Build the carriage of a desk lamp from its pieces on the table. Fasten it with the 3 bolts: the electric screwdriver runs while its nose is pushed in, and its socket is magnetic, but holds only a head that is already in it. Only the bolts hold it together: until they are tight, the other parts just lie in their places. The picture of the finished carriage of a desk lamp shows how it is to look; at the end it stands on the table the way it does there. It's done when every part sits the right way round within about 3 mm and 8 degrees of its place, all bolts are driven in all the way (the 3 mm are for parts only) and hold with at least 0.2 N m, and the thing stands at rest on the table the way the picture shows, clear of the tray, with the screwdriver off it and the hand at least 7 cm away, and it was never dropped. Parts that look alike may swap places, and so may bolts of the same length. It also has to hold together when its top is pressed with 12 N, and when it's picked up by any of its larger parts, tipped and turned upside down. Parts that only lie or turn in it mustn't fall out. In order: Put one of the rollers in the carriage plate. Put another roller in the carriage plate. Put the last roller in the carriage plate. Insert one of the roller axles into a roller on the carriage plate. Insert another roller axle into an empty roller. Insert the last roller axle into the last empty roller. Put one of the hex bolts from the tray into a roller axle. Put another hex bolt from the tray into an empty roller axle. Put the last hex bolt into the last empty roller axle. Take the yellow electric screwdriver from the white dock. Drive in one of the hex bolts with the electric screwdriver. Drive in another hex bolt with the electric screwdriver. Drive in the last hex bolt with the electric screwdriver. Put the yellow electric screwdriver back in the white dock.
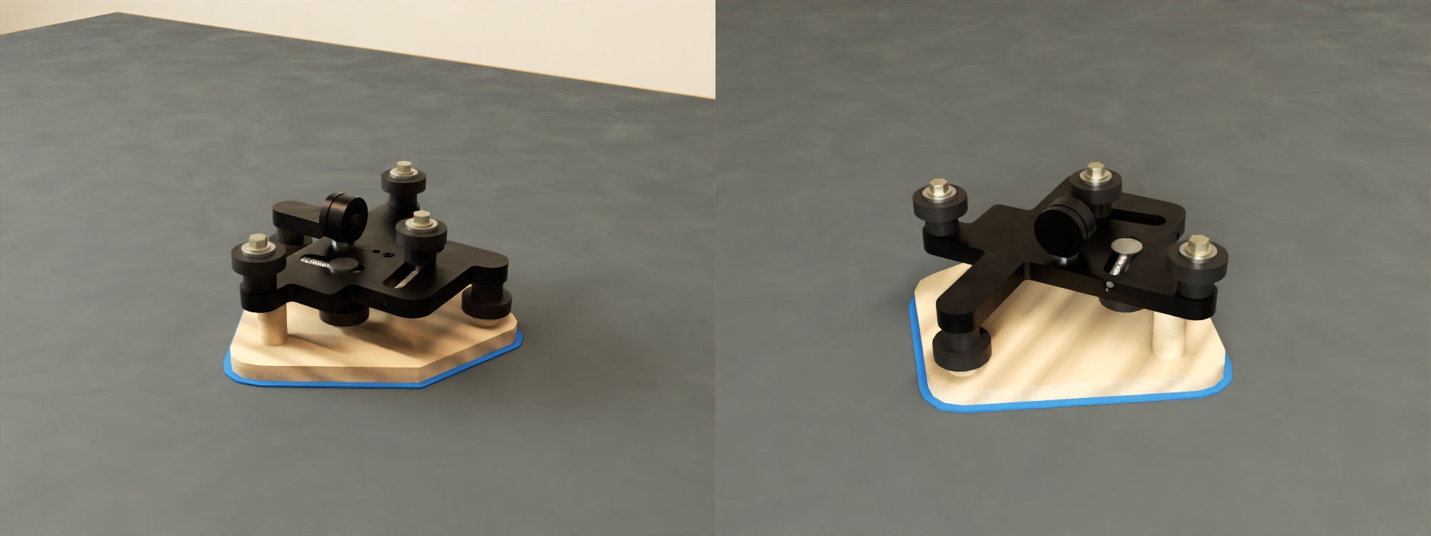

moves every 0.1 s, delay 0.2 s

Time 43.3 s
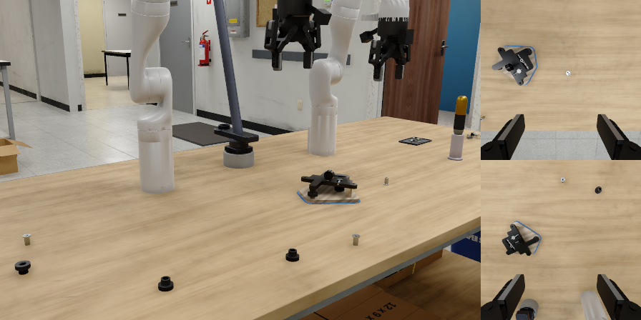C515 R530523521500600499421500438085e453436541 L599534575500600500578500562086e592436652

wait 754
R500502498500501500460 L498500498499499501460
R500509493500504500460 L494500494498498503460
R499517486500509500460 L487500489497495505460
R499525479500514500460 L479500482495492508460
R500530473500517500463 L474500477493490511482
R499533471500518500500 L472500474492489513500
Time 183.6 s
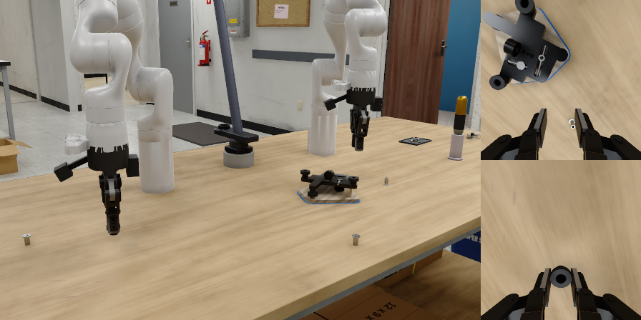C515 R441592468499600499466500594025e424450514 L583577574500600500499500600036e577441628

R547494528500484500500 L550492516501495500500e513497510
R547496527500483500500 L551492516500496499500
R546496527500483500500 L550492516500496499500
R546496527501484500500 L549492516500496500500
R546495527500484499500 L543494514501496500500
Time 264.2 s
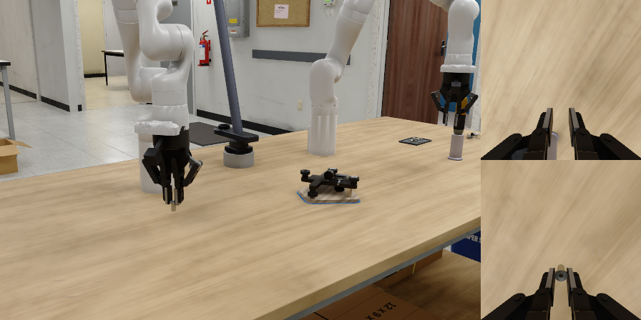C515 R468588493500600500404500526015e438442525 L659569612500600501407500537021e608441648

R547494528500481499500
R545495531500481499500
R544496532500481500500
R543497533500481500500
R543496534501482500500
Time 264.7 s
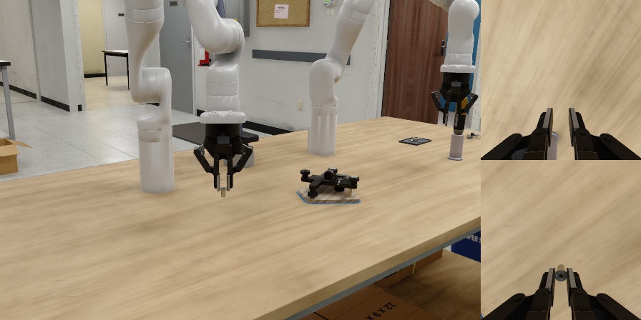C515 R493585508500600500400500491015e450441527 L659569612500600501407500537021e608441648

R542495536501482500500
R541495538500481499500
R539495540500481499500e529503507
R538495541500482500500
R537495541500483500500
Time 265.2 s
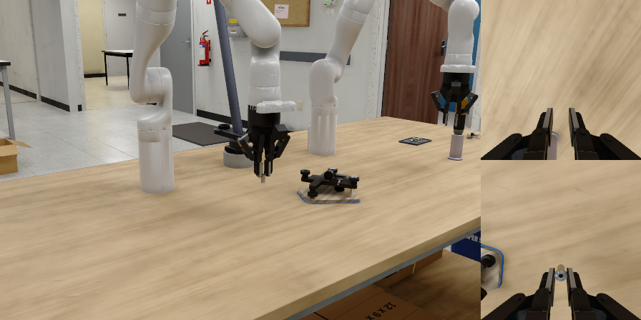C515 R516583528500600500410500457015e464443527 L659569612500600501407500537021e608441648

R535496541500483500500
R534496540501483499500
R530498537501484499500
R524501531500487500500
R517505523500491500500
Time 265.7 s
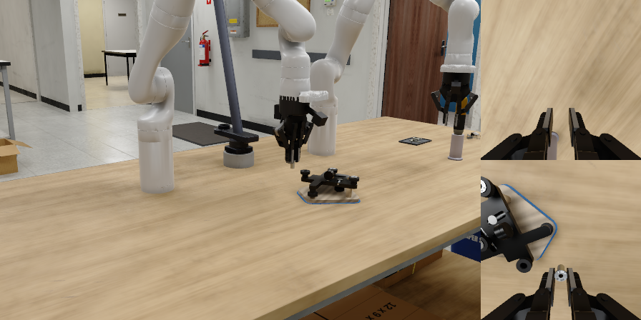C515 R536580550500600500429500430015e480447530 L659569612500600501407500537021e608441648

R511508513500495499500
R505509506
R502507501
R500504500
hold
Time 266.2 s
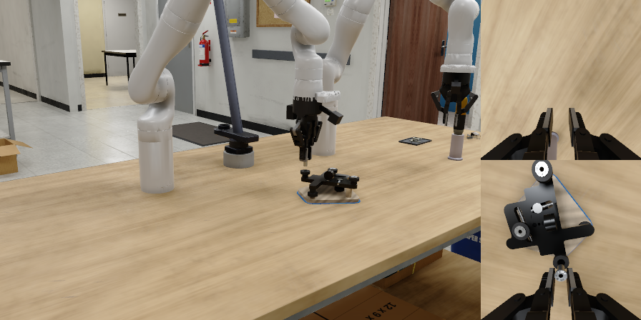C515 R544583561501600500440501420015e491451532 L659569612500600500407500537021e608441648

hold
hold
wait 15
R500502500
R500504500
R499505500
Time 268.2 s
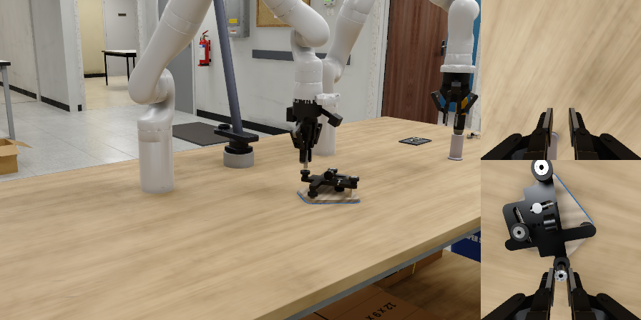C515 R544584561501600500440501420015e491452532 L659569612500600500407500537021e608441648

R499503499
R500503499
R500502499
R500502500
R500502500
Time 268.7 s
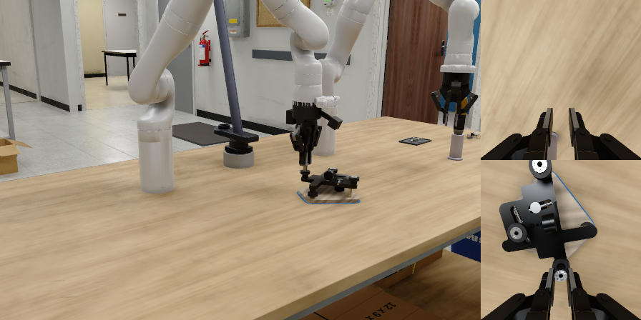C515 R544586561501600500440501420015e492452532 L659569612500600500407500537021e608441648

R500503500
R500504500
R500504501
R500504501
R500504501
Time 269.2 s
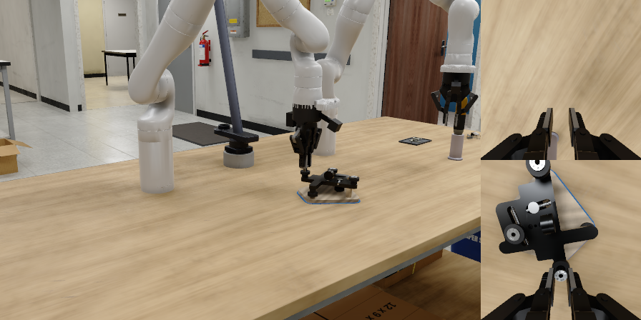C515 R544588560501600500440501420015e493453532 L659569612500600500407500537021e608441648

R499504500
hold
R500501500
hold
hold
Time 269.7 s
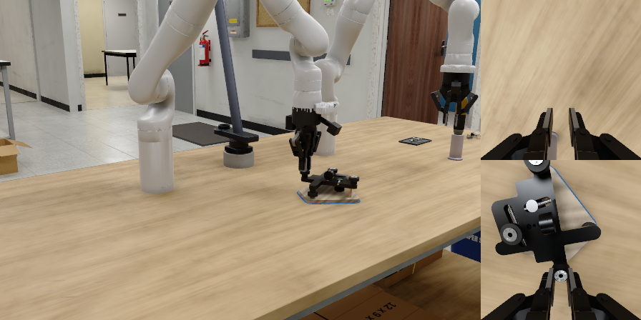C515 R544590561501600501440501420015e495454532 L659569612500600500407500537021e608441648

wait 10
R500500500500500501514
R500500500500500501511
hold
hold
hold
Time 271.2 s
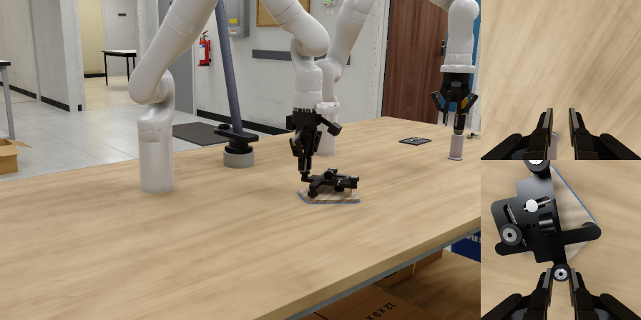C515 R544590561500600501440500420030e495454532 L659569612500600500407500537021e608441648

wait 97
R500497500 L499500502500499500503
R501487500 L498499508500496499503
R500477496501501499500 L496497516500492499503
R495470487504504497500 L493496526499487499495
R487469476506508496500 L491497534499484499500
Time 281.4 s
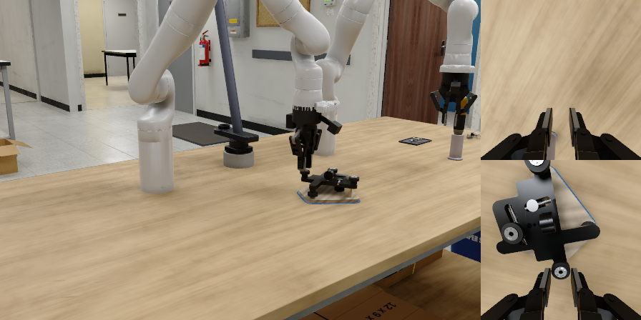C515 R544587561500600500440500420026e494453532 L658569614500600501406500534024e608440649

R484473469508510495500 L491496534499484498500
R482480466510510495500 L492495533499484498500
R481485463511511495500 L493495534499484499500
R481488462512512495500 L494497535499484499500
R481491460512512495500 L495498537499483498500
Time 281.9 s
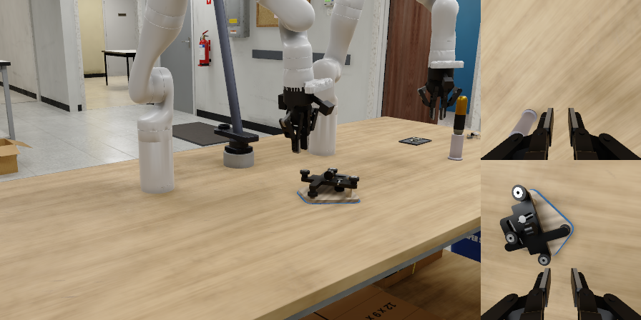C515 R538573548509599511430514430026e469446525 L654567630503600499400503508019e598436657

R479493457513513495500 L496499539499482498500
R478493455515514495500 L498499541499481499500
R478493454515513496500 L499500541498481499500
R478494456516512497500e459525471 L500502541498481498500
R478493456516513497500 L500505540498481498500
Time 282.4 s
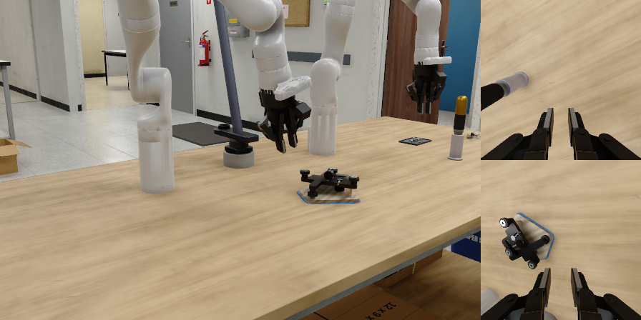C515 R527567526523593529419534453026e443450510 L651566650506600498403505475019e590433665

R478493455516512497500 L502507540498481499500
R479493456516511498500 L504508540498481499500
R480494460516510499500 L506510539498481499500
R484495467513509499500 L509512539498481499500
R488496475510506499500 L511514539498481499500
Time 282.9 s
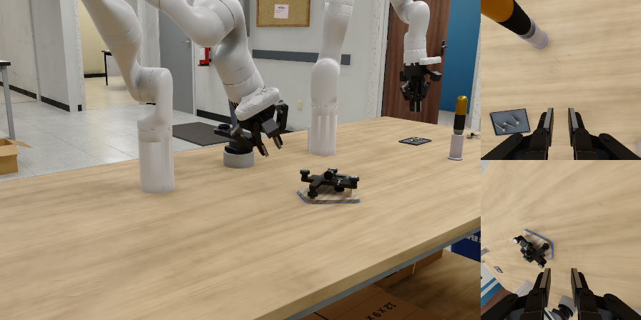C515 R516563502536581547414548483026e423464496 L652568672509600497419506442019e589433669

R492498483507504500500 L514517538498482498500
R495500489505503500500 L515519538497481498500
R498500493 L517520539497481498500
R498500495502501500500 L518523540497482499500
L516529537497482499500
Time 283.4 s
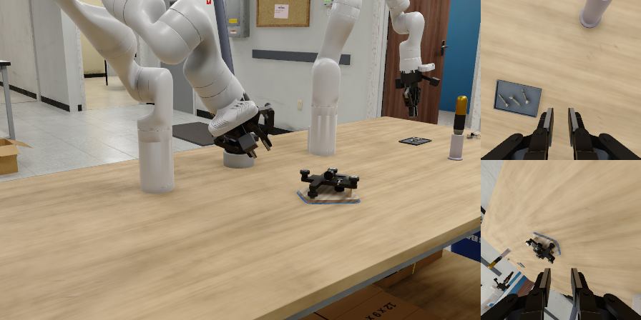C515 R510561490542572555413550501026e418474490 L658577692513599496444504417019e604437673

L514532531498485499500
L509530522498490499500
L504524512499494499500e520514518
L501518506500497499500
L500512501500499499500
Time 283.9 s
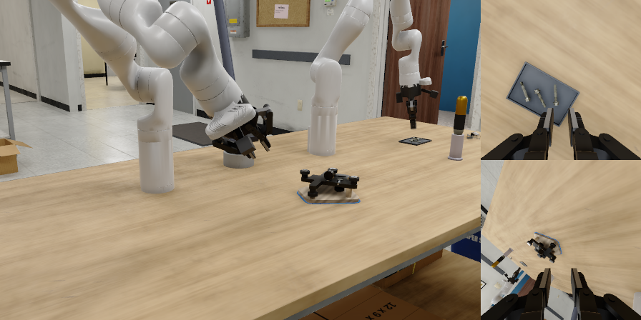C515 R510561489543571556414550503026e417475489 L666592710515599495470500405019e624446685

L500508500
L500504498
L500502499
hold
hold
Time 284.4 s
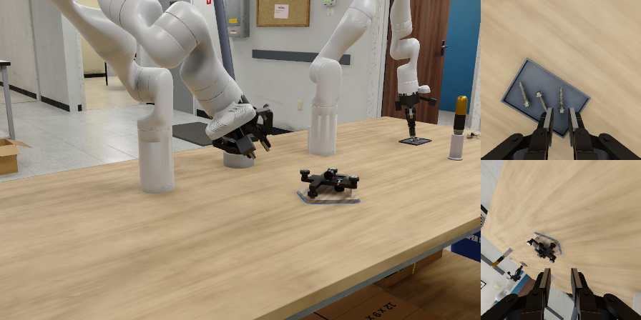C515 R510561489543571556414550503026e417475489 L666598712516599495473500404019e628450690

hold
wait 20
L500502500
L500506500500499500500
L499509500500498500500
L499508500
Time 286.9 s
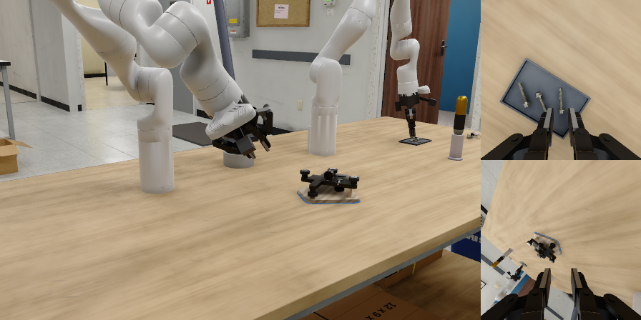C515 R510561489543571556413550503026e417475489 L666599712516599495473500404019e628450690

L500505500
L501504499
L501503499500498500500
L500502497500492500500
L499501496500489500500
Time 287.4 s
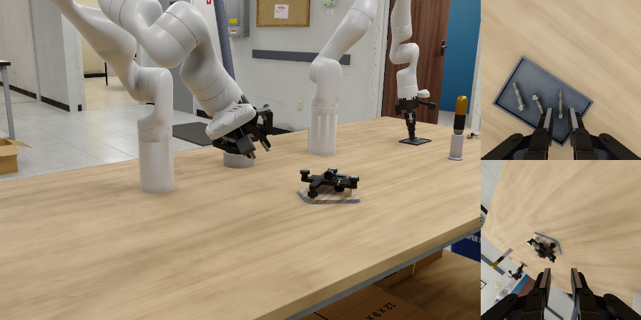C515 R510561489543571556413550503026e417475489 L666603711516599496475500403019e630452693

L499502497500493500500
L500502500
L500503499
hold
L500501500
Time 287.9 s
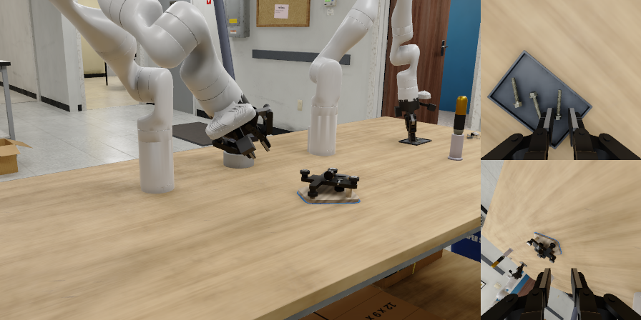C515 R510561489543571556413550503026e417475489 L666604710517599497486500401019e631452691

L500501500500500500481
hold
hold
hold
hold
hold
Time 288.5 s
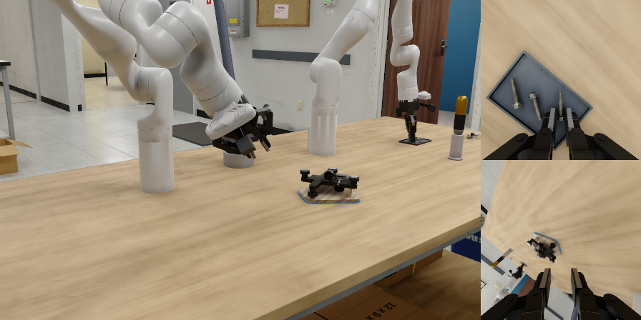C515 R510561489543571556413550503026e417475489 L666604710517599497486500401011e632452691

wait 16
L500495500
L499486500
L497473496500500501500
L493464489499499503500
L487461480498498506500
L480467472497497509500
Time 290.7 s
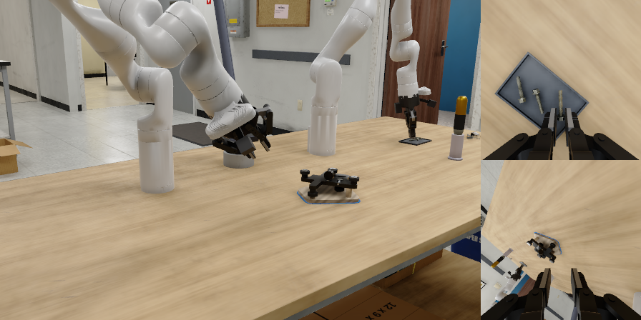C515 R510561489543571556413550503026e417475489 L665598710517599497486499401011e628449687

L475474466497497511500
L471479462497497512500
L469482458496496513500
L467486455496496514500
L466490454496496514500e490497480
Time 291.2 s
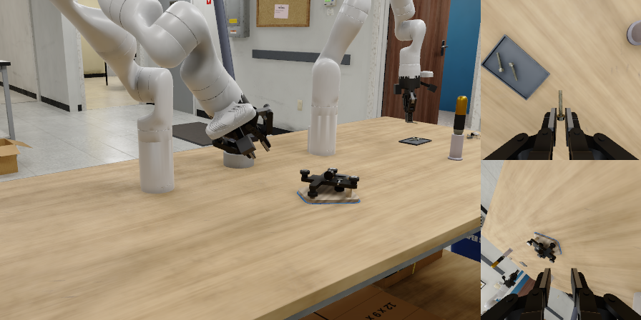C515 R510561489543571556413550503026e417475489 L655581694503600492492493401011e614440669

L465493454496496514500
L466494454496496514500
L466495452497496514500
L465496452497496514500
L465495453497497514500
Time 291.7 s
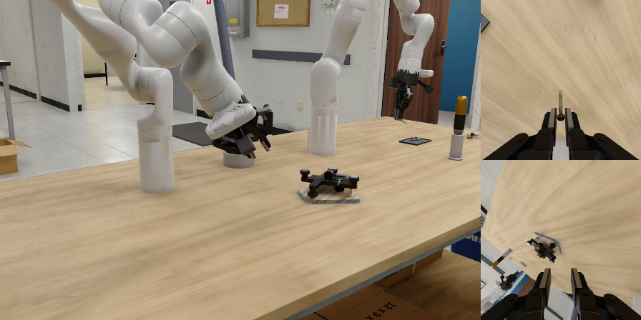C515 R510561489543571556413550503026e417475489 L637575670480597485503485401011e607438660

L466495454496497514500
L467496453497496514500
L467497452497496515500
L468498453497496514500
L469498455497496514500
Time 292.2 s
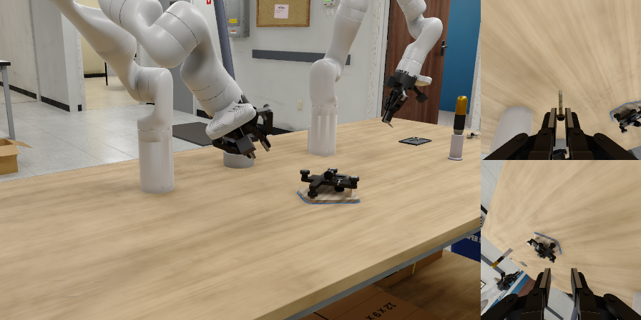C515 R510561489543571556413550503026e417475489 L619573645458588478514482403011e606439652

L467498455498496514500
L466498454498496514500
L466498453498497514500
L467498453498497514500e511516471
L467498453498497514500
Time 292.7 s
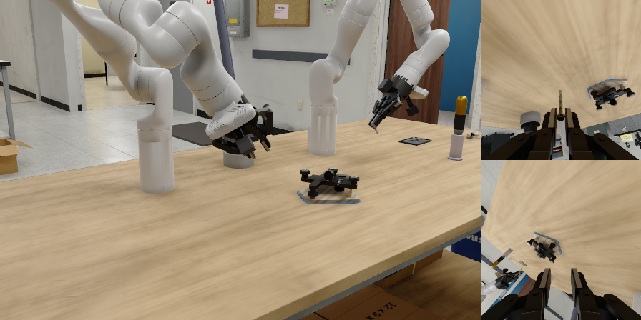C515 R510561489543571556413550503026e417475489 L602572620439574472524484404011e612444641

L467498454498496514500
L468498454498496514500
L469498454498497514500
L469500454499497514500
L469504454499497514500
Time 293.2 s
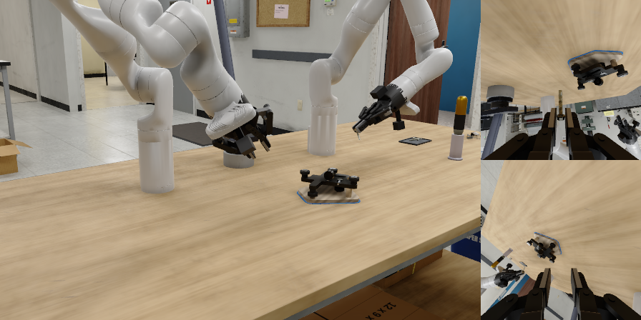C515 R510561489543571556413550503026e417475489 L584570594424556467532490406011e617453626

L471508456499498514500
L475513461499498513500
L481516471499498510500e509535470
L487518481499498506500
L493517490
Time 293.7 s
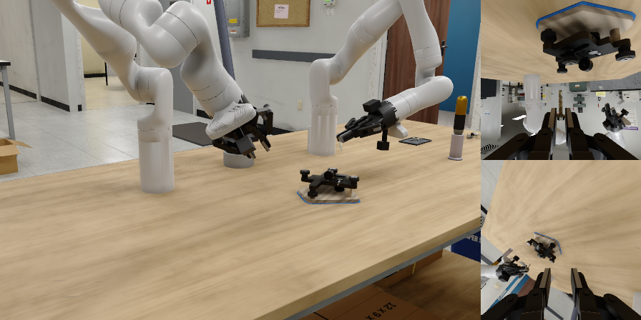C515 R510561489543571556413550503026e417475489 L569573571413534465536498407011e622469608

L498514496
L500510499500499500500
L501506500
L501503500
hold
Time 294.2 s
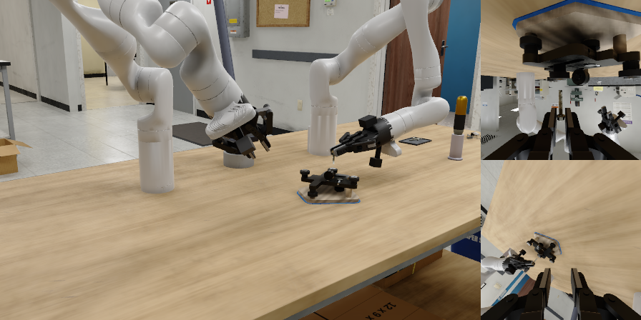C515 R510561489543571556413550503026e417475489 L565581565412529464538499407011e625479600

hold
hold
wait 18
L499502500
L499504500500500501500
L499504500
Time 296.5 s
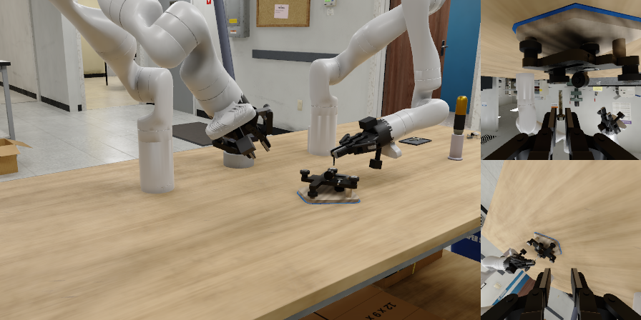C515 R510561489543571556413550503026e417475489 L565581565412529463538499408011e625480600

L500503500
L500502500
L500502500
L500501500
L499501501
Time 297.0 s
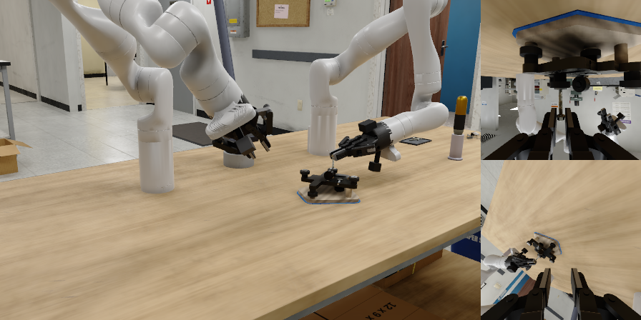C515 R510561489543571556413550503026e417475489 L565583565411528463538499408011e626482599

hold
L499500499500500501500
L500500499
hold
L500501500
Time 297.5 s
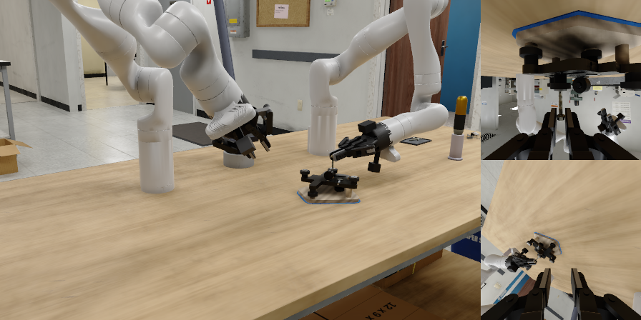C515 R510561489543571556413550503026e417475489 L564583565411528463538500408011e627483599

L499501501
L499501500
hold
L501501500
hold
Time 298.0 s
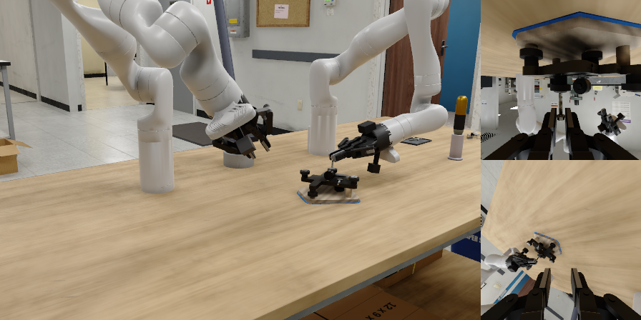C515 R510561489543571556413550503026e417475489 L564584565411528463538500408011e627483599

L501503500
L501504500
L501505500
L500505500
L499505500
